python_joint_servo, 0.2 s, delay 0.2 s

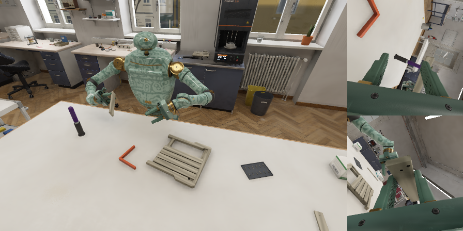R joints 41 57 -46 113 -14 50 159, 453 -118 274, 12 93 35, 21 -37 90, 33. L joints 57 59 -35 104 121 -60 -109, 578 215 256, 45 -79 -42, 21 -37 91, 58. Torso joints 250. Base. Camera 1274 558 823, -78 -23 -58, -29 96 0
right.servo_j([0.708, 0.995, -0.804, 1.975, -0.239, 0.871, 2.773])
right.gripper.move(0.033)
left.servo_j([0.988, 1.026, -0.605, 1.821, 2.119, -1.054, -1.900])
left.gripper.move(0.058)
torso.move(0.250)
base.move(0.000, 0.000, 0.000)

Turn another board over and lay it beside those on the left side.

right.servo_j([0.839, 0.752, -1.031, 1.921, -0.187, 0.640, 2.700])
right.gripper.move(0.023)
left.servo_j([0.988, 1.026, -0.604, 1.822, 2.121, -1.055, -1.901])
